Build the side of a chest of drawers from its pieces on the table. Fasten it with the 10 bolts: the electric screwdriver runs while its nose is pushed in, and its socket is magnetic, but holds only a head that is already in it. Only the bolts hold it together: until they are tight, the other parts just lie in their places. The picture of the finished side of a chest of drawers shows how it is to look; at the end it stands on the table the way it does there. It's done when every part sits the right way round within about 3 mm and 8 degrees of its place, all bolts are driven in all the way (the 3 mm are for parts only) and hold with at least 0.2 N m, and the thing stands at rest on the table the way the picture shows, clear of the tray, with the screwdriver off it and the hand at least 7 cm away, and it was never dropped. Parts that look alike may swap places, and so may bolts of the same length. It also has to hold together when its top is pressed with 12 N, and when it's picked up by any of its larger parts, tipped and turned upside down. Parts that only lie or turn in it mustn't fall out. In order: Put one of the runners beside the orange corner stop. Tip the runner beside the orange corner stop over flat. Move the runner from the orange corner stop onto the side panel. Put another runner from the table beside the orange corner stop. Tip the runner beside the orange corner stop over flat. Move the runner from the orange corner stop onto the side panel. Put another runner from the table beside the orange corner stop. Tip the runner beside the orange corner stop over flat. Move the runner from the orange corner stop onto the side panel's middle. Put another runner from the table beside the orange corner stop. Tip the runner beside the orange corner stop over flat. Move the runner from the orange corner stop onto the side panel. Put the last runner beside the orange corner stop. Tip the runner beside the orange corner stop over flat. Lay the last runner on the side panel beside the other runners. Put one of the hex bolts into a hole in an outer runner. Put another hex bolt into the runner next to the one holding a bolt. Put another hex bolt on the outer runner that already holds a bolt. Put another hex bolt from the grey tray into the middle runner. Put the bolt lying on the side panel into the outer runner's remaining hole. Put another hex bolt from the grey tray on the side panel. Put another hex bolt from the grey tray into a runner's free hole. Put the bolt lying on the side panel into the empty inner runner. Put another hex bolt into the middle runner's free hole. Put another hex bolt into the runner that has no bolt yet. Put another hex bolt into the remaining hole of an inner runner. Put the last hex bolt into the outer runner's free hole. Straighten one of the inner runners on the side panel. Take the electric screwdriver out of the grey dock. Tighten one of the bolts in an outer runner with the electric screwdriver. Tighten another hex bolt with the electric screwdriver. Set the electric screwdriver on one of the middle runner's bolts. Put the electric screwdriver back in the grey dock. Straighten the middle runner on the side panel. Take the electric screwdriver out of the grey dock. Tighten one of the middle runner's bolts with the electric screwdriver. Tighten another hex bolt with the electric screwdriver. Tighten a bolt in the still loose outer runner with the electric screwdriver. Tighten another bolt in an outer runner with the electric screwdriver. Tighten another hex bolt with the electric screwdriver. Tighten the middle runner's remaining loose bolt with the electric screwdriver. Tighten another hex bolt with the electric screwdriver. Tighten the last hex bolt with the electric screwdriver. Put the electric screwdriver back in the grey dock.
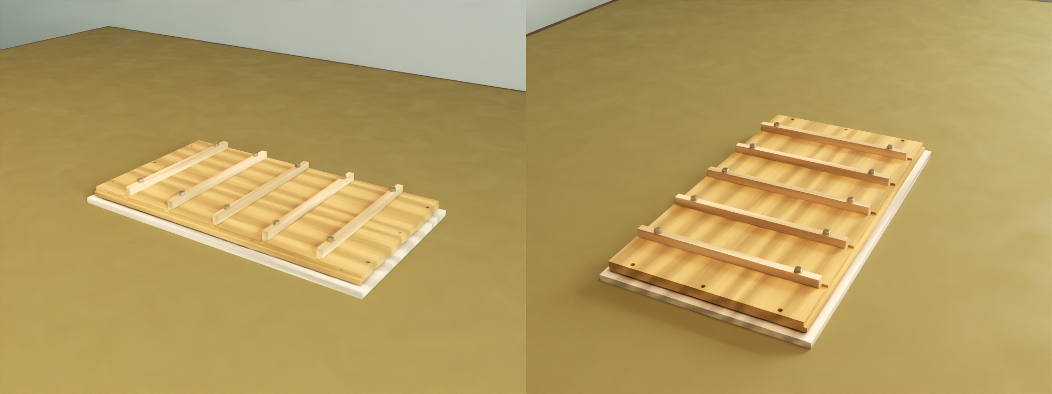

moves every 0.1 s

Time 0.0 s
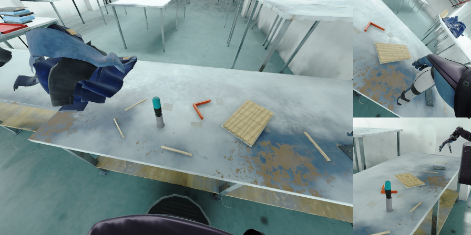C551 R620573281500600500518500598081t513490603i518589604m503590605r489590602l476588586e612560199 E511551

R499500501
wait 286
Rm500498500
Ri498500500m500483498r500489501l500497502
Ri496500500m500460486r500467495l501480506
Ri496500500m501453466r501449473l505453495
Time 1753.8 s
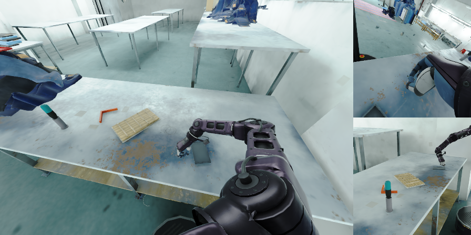C545 R509659331499597475408490463000t515532591i516543592m505536559r492535552l482533547e568586313 E466544

B531557498
B532559498
B532559498
B531557498
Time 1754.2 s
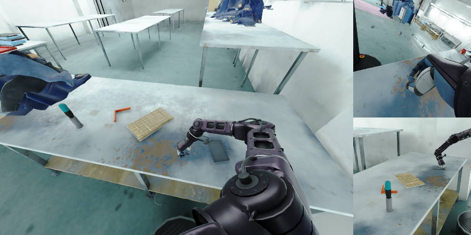C545 R509659331500597475408490463000t515532591i516543592m505536559r492535552l482533547e572586314 E466544

B530554499
B527549499
B524544498
B520537499
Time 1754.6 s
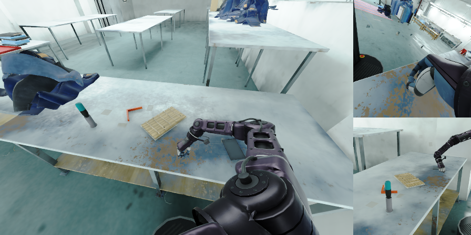C545 R510659331500597475408490463000t515532591i516543592m505536559r492535552l482533547e573586314 E466544

B516530499
B512521499
Rt500502499 B507512500
hold
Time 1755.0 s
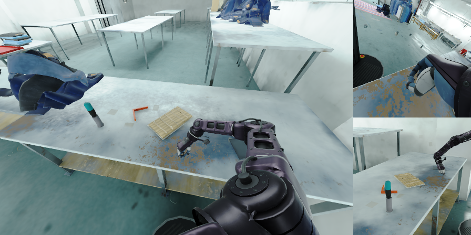C545 R510659331500597475408490463000t515532591i516543592m505536559r492535552l482533547e573586314 E466544

hold
hold
hold
hold
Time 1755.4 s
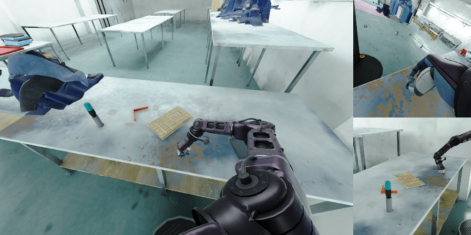C545 R509659331499597475408490463000t515532590i516543592m505536559r492535552l482533547e571586314 E466544

hold
hold
hold
hold
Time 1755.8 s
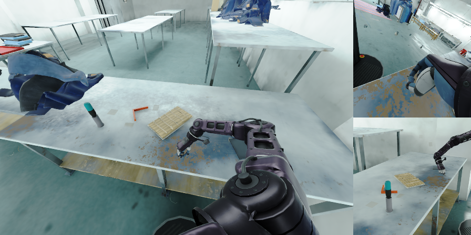C545 R509659331500597475408490463000t515532590i516543592m505536559r492535552l482533547e572586314 E466544

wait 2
Ri500499499
R498499503503502499500t500501499
R495499507506504498500r500500501
R492498511509506498500m500500501
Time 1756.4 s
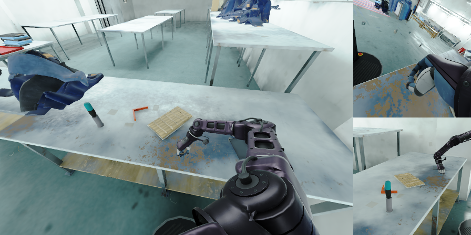C545 R509659333500598479406493465000t515532590i516543592m506536559r492534552l482533547e572586314 E466544

R490498513512507498500i500499500
R489498516514508497500l500500501
R488498518515509496500
R488498519516510496500
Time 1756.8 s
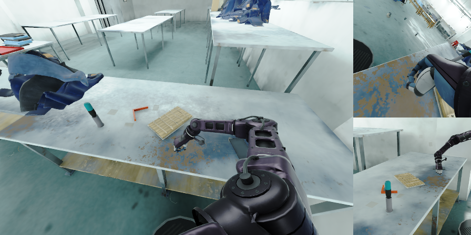C545 R505658340503600498403503476000t515532590i516543592m506536560r492535553l482533548e572584315 E466544

R487498519516510497500m500500501
R487498519516510497500r500499501
R487498518516510496500
R487498518516510496500
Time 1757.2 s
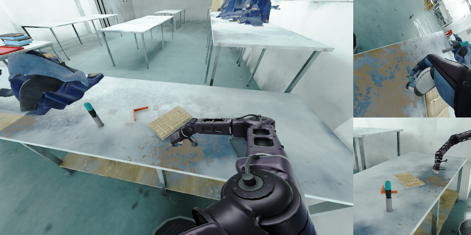C545 R500658349510598519401512492000t515532590i516543592m506536560r492534554l482533548e570583316 E466544

R487499518516510497500
R487499518516510497500
R487500518516510496500
R488500519516510496500
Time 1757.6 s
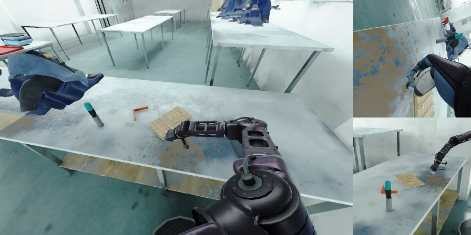C545 R495657357517592536401516507000t515532590i516543592m506536560r492534554l482533548e566588316 E466544

R488499520516510496500
R488499520516510496500
R488500519516510496500e479517499
R488500519516510496500i500499499
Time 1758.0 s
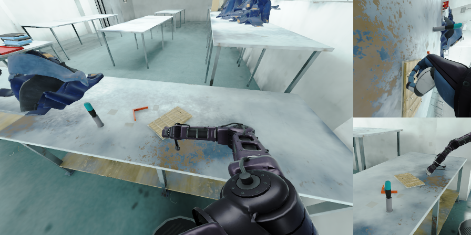C545 R490657367529579554405517527000t515532590i516543592m506536560r492534554l482533548e558595316 E466544

R488500520517511495500
R487501519517511495500
R486501519516510496500
R487501519516510496500
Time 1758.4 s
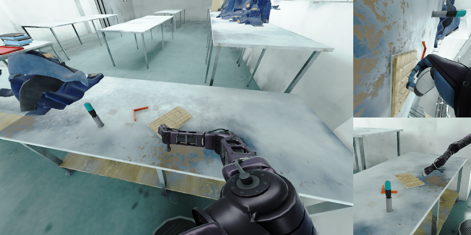C545 R485657376542563565411513544000t515532590i516543592m506536560r492534554l482533548e547603315 E466544

R489501519516510496500
R491503517514509496500
R492505514511508496500
R494506510508506497500
